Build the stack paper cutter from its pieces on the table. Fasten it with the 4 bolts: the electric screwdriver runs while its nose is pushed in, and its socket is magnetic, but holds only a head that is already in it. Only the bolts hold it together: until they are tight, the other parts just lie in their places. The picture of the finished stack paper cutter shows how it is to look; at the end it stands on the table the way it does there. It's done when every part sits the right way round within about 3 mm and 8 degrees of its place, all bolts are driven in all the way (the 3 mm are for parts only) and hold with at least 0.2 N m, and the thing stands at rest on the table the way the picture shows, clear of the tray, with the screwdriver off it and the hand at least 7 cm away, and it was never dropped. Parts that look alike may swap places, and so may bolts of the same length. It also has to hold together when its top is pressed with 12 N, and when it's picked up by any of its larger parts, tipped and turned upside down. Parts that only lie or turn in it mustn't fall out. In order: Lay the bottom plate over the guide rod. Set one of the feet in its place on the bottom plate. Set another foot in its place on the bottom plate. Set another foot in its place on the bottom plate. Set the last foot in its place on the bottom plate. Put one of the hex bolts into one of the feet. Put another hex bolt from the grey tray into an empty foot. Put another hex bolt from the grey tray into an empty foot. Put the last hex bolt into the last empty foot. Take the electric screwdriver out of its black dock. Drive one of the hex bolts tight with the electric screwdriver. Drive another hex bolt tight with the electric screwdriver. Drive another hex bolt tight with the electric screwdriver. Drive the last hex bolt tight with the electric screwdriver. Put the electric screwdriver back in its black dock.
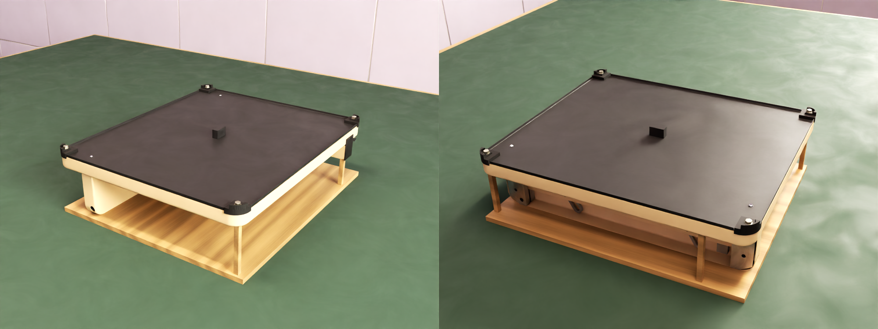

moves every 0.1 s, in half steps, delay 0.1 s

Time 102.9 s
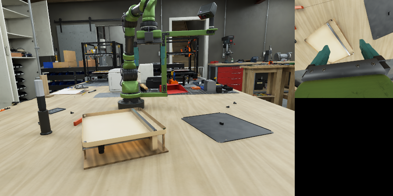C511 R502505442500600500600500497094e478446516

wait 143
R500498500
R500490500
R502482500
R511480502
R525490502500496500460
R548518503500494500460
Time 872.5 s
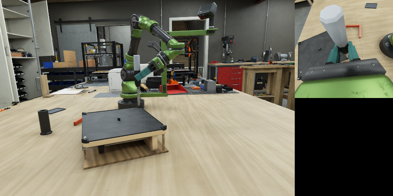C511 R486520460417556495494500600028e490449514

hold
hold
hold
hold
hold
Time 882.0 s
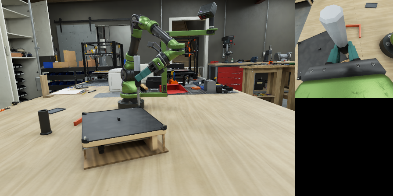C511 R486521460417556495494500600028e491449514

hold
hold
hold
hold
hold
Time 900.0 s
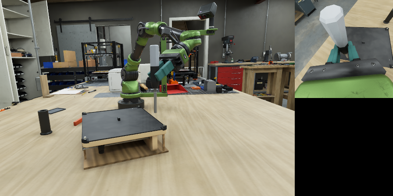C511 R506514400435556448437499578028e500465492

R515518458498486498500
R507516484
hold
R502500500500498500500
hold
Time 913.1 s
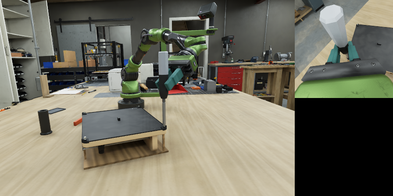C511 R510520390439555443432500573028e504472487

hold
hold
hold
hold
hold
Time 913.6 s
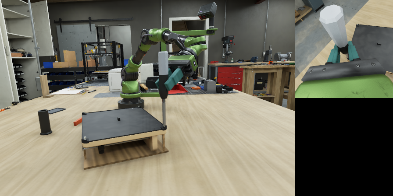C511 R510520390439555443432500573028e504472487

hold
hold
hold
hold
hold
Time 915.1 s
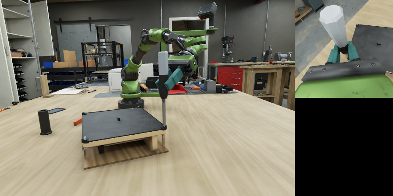C511 R510520390439555443432500573028e504472487

R500506500
R500506500
R502506500
R502506500
hold
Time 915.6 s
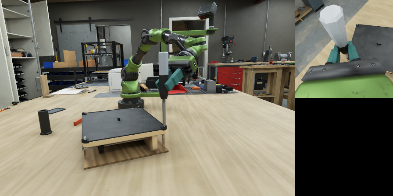C511 R510521390439555443432500573028e504473486

R500508500
hold
hold
R498508500
hold
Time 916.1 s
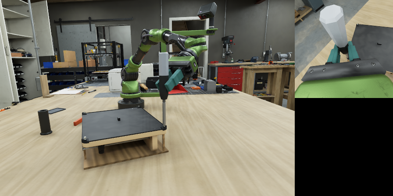C511 R510521390439555443432500573028e504472487

hold
hold
R498508500
R498510500
hold
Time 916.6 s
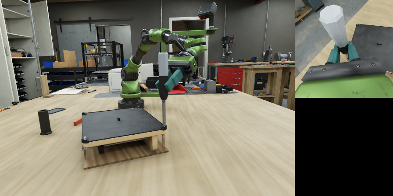C511 R510521390439555443432500573028e504472487

R498510502
hold
hold
R500512500
hold
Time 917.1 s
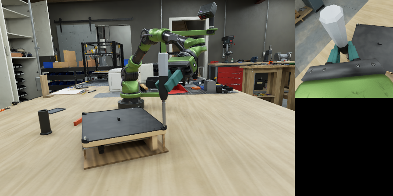C511 R510521390439555443432501573028e504472487

R500512502
hold
hold
hold
hold
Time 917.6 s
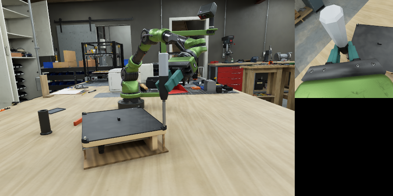C511 R510521390439555443432501573028e504472487

hold
hold
hold
hold
R500514500
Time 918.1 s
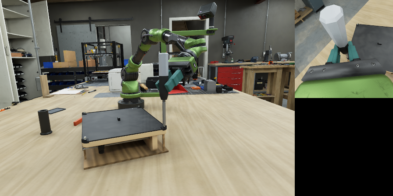C511 R510521390439555443432501573028e504472487

hold
R498514500
hold
hold
R498516502
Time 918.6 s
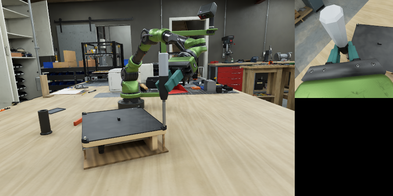C511 R510521390439555443432501573028e504472487

hold
hold
R500516500
hold
hold
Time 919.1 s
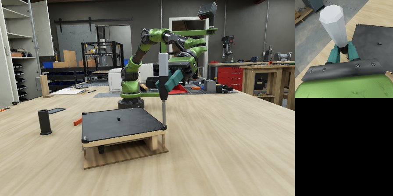C511 R510521390439555443432500573028e504472487

hold
hold
R500518500
hold
R500500500500500500500
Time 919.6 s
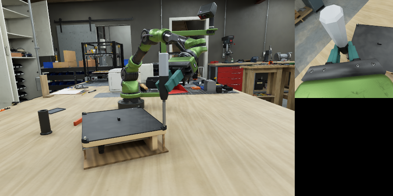C511 R510521390439555443432500573028e504472487

R500500500502500498500
R498502500502500498500
hold
R500504500
hold
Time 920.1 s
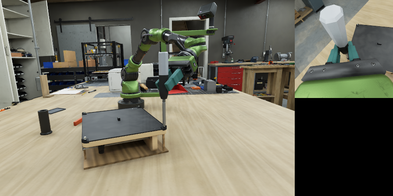C511 R510520390439555443432501573028e504472487

hold
hold
hold
hold
hold
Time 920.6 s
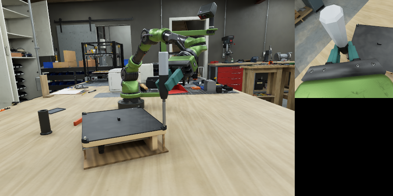C511 R510520390439555443432500573028e504472487

hold
hold
hold
hold
hold
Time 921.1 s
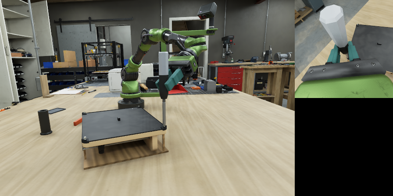C511 R510520390439555443432500573028e504472487

hold
hold
hold
hold
hold
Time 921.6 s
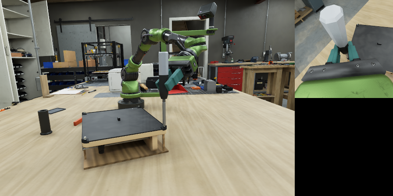C511 R510520390439555443432500573028e504472487

hold
hold
hold
hold
hold
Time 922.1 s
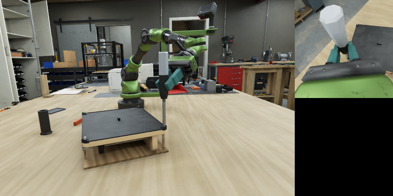C511 R510520390439555443432500573028e504472487

hold
hold
hold
hold
hold
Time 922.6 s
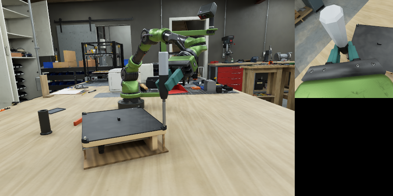C511 R510520390439555443432500573028e504472487

hold
hold
hold
hold
hold
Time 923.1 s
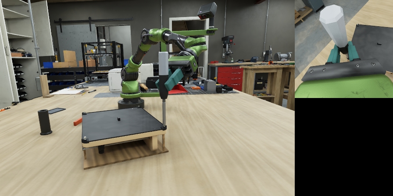C511 R510520390439555443432500573028e504472487

hold
hold
hold
hold
hold
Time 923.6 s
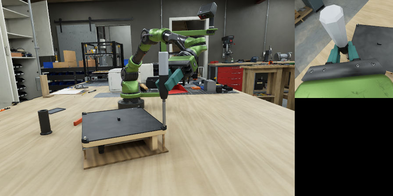C511 R510520390439555443432500573028e504472487

hold
hold
hold
hold
hold
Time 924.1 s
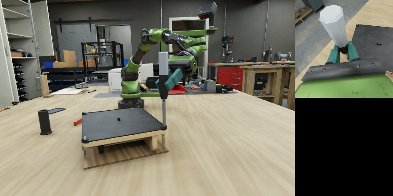C511 R510520390439555443432500573028e504472487

hold
hold
hold
hold
hold
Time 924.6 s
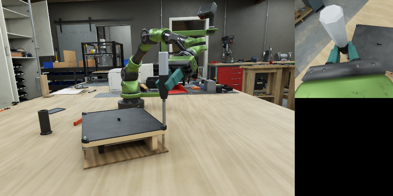C511 R510520390439555443432500573028e504472487

hold
hold
hold
hold
hold
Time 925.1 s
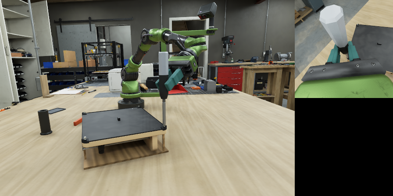C511 R510520390439555443432500573028e504472487

hold
hold
hold
hold
hold
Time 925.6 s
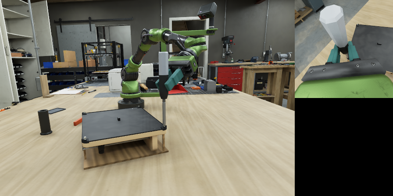C511 R510520390439555443432500573028e504472487

hold
hold
hold
hold
hold
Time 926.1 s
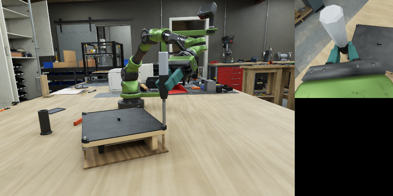C511 R510520390439555443432500573028e504472487

hold
hold
hold
hold
hold
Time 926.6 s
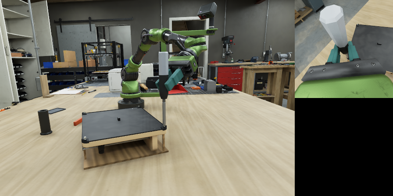C511 R510520390439555443432500573028e504472487

hold
hold
hold
hold
hold
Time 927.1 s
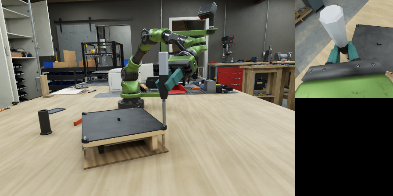C511 R510520390439555443432500573028e504472487

hold
hold
hold
hold
hold
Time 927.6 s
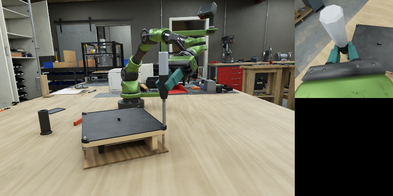C511 R510520390439555443432500573028e504472487

hold
hold
hold
hold
hold
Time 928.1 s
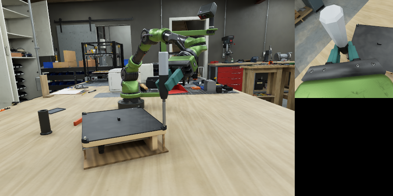C511 R510520390439555443432500573028e504472487

hold
hold
hold
hold
hold
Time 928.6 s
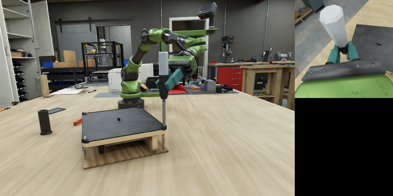C511 R510520390439555443432500573028e504472487

hold
hold
hold
hold
hold
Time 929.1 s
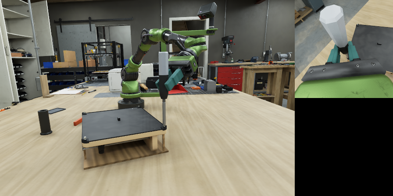C511 R510520390439555443432500573028e504472487

hold
hold
hold
hold
hold
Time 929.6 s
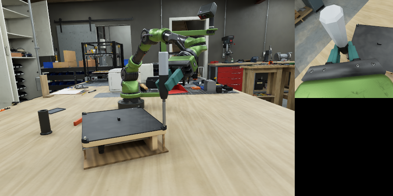C511 R510520390439555443432500573028e504472487

hold
hold
hold
hold
hold
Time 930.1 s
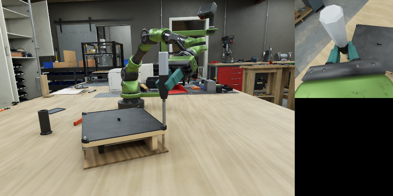C511 R510520390439555443432500573028e504472487

hold
hold
hold
hold
hold
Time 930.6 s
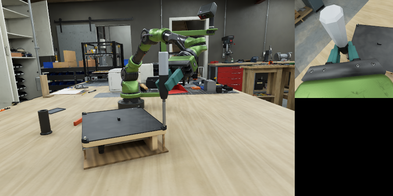C511 R510520390439555443432500573028e504472487

hold
hold
hold
hold
hold
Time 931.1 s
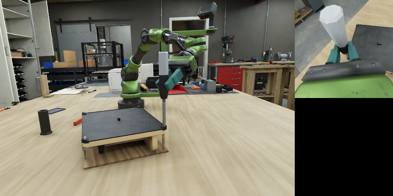C511 R510520390439555443432500573028e504472487

hold
hold
hold
hold
hold
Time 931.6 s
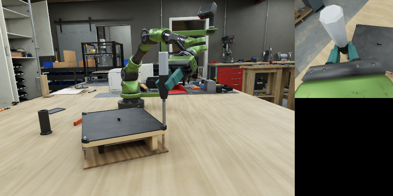C511 R510520390439555443432500573028e504472487

hold
hold
hold
hold
hold
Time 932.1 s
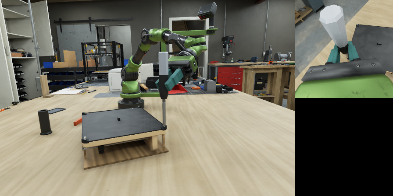C511 R510520390439555443432500573028e504472487

hold
hold
hold
hold
hold
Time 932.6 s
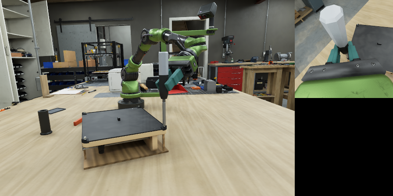C511 R510520390439555443432500573028e504472487

hold
hold
hold
hold
hold
